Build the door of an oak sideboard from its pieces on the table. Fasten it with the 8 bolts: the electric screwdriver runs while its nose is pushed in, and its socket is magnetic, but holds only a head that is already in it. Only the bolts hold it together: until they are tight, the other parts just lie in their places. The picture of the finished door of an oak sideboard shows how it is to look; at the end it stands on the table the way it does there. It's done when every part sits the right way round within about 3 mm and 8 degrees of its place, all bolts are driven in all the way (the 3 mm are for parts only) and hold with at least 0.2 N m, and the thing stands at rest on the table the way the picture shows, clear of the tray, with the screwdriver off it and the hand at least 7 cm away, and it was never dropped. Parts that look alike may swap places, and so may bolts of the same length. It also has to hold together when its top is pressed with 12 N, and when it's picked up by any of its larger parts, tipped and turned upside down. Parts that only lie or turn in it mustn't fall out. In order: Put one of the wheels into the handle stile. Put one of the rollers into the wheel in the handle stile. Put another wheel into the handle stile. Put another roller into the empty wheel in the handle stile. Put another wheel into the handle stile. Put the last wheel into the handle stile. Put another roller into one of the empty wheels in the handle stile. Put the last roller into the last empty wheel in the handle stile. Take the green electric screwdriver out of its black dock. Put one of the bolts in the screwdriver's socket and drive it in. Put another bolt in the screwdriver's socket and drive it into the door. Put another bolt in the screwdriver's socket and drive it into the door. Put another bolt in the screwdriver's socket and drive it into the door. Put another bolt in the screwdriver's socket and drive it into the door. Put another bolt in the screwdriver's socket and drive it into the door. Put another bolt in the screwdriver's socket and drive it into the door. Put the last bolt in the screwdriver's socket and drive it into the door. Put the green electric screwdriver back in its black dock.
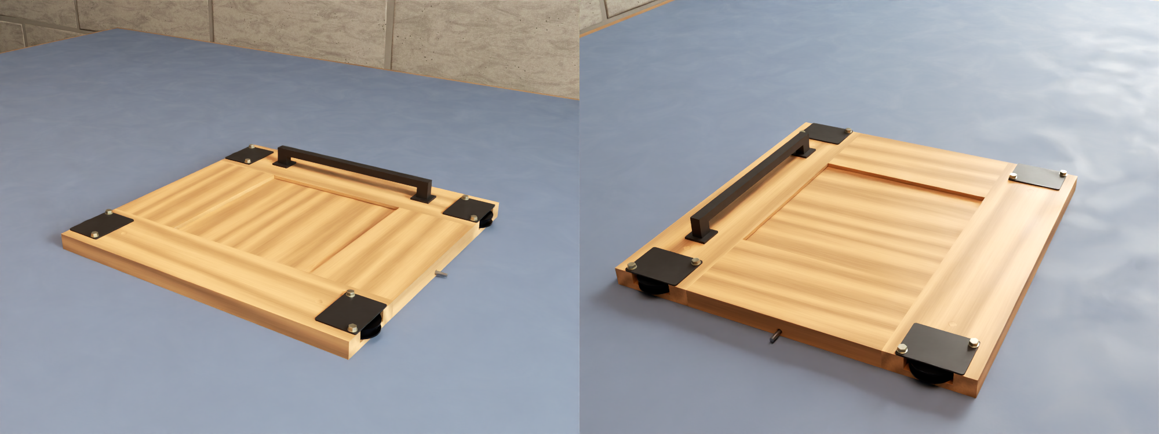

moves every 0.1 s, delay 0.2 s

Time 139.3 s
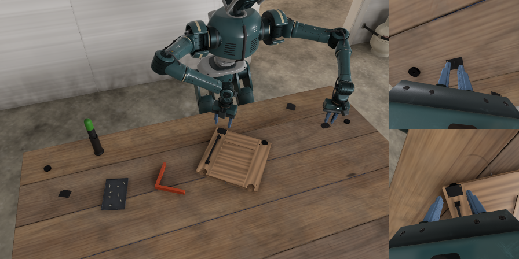C547 R534757497499600501593501464056e468674507 L672766511503600500403503522018e680687580

L499512500
L500508500
L500505501
hold
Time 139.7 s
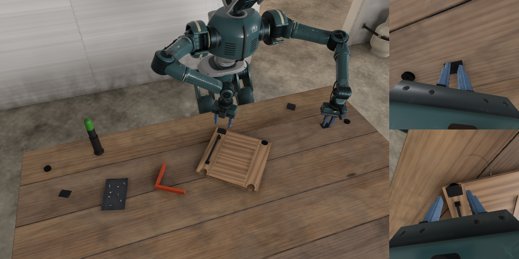C547 R534757497499600501593501464056e468674507 L672771511503600500403503522018e679690579

hold
L500500500500500500482
hold
hold
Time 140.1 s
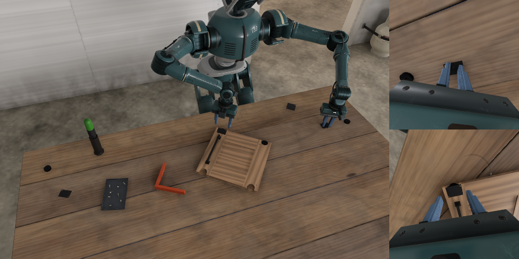C547 R534757497499600501593501464056e468674507 L672772511503600500403503522018e679690580

hold
hold
hold
hold
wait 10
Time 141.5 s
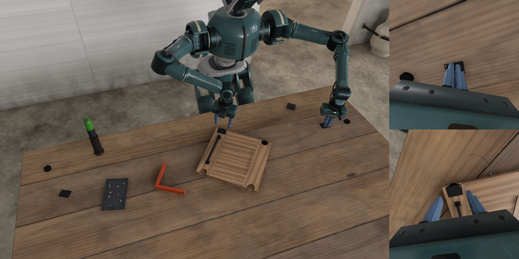C547 R534757497499600501593501464056e468674507 L672772511503600500403503522004e679690579

R500500500500500500505
R501499500501501499500 L500498500
R502497500501502497497 L500495500
R503495500502505494500 L498490499500498501500
R505492501503507492500 L496486499499496503500
R507491500505509490500 L494484498499493505500
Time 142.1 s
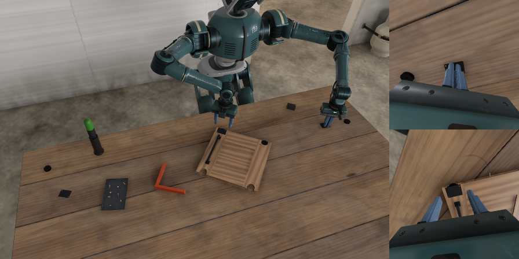C547 R535757497501600502593499463061e467675507 L672771511503600500403503522004e679690580

R510490499506511489500 L491483497499491507500
R511490499506512488500 L487483498499489509500
R511490500506511488500 L485484499499487510500
R511490500507511488500 L484486499499486511500e503495507
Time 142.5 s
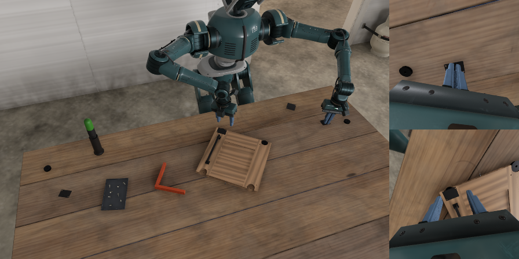C547 R538753498516598508586490450058e461676510 L669764510496600498401496513004e680688581

R512491499508511488500 L483487499499486512500
R512492499509511488500 L481489499500486512500
R512493500509511488500 L480491499501486511500
R512492499509510488500 L480491499501486511500
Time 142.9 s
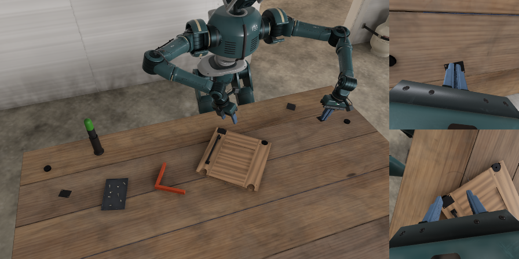C547 R543749498536592513573481434058e456678512 L661758510480598494402480492004e681686585

R512492499510509489500 L480492498501487512500
R513493499511509489500 L480492498502487512500
R513493500511509489500 L478492499503487512500
R513493500511509489500 L478492499503488512500
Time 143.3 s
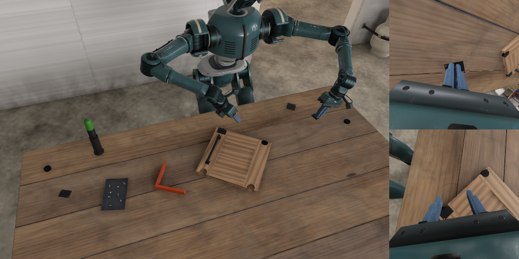C547 R549745497556580520556481420058e453683514 L651753509463592489413462469004e682687587

R514493499511509490500 L479493498503488513500
R514494499512508490500 L480494498504488513500
R513493499513508489500 L480494498505489513500
R512493499513507489500 L480493498505489513500
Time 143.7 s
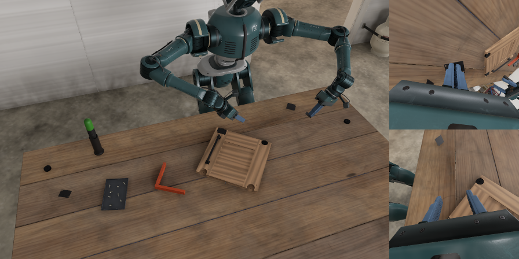C547 R555743498569568524544487411058e452687514 L642750508451586486426450454004e682688588

R513494499513506490500 L479493498505489513500
R514494500514506490500 L479493497506489513500
R513494499514506490500 L480494497506490513500
R512495499514505490500 L479494498507491513500
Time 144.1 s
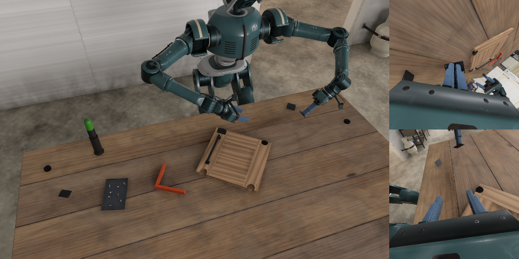C547 R561740497581551528533499405058e453693514 L633747507438576483447442439004e683690589

R513496500514504490500 L479493498507491514500
R513495501514504490500 L479493498507491514500
R513495501515504490500 L479494498507491513500e500503498
R514495502515503490500e508517497 L479494498508492513500
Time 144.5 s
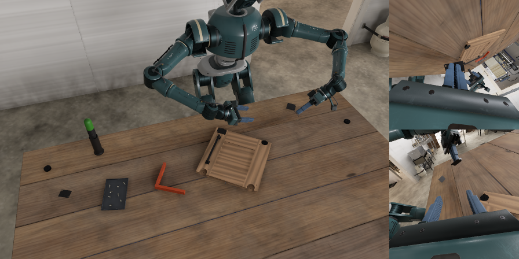C547 R567737497590532530526516405058e455700514 L623743506426564480469441426004e682693589

R514495501515502491500 L479493498508493514500
R513494501513501492500 L479493498508493514500
R510498501512501493500 L478495498509494514500
R507498501509501494500 L478494497509495514500
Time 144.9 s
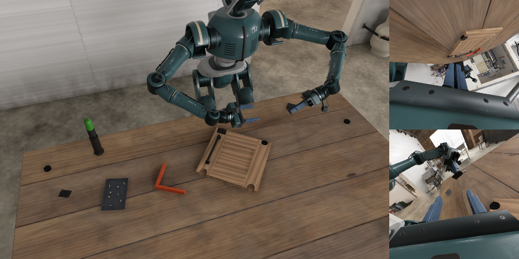C547 R573735497594512531525534409058e458708513 L614740505417550477491446416004e682695588

R505498501505501496500 L479495497509495514500
R503499501502500498500 L479495497510495515500
L479495497510495515500
L479495497510496514500
